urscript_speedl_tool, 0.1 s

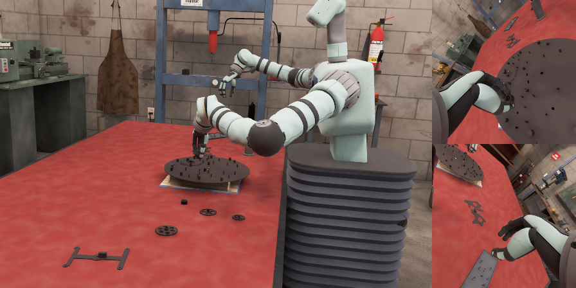R 70 269 2026, 0 100 0, -82 0 -58, 27, tips 13 20 105, 20 59 106, 5 59 105. L -36 388 1366, 0 100 1, 38 1 -93, 15, tips 13 -27 104, 20 -54 105, 6 -54 105. Base. Camera 501, 1 25 97, 100 -5 0

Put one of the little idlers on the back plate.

speedl(in_tool([0.000, 0.000, 0.000, 0.00, 0.00, 0.00]), a=5) # right
rq_move(169) # right
set_thumb([0.000, 0.000, 0.000]) # right
set_index([0.000, 0.000, 0.000]) # right
set_middle([0.000, 0.000, 0.000]) # right
speedl(in_tool([0.118, -0.196, 0.021, 0.00, 0.00, 0.00]), a=5) # left
rq_move(220) # left
set_thumb([0.000, 0.000, 0.000]) # left
set_index([0.000, 0.000, 0.000]) # left
set_middle([0.000, 0.000, 0.000]) # left
set_base([0.000, 0.000, 0.00])
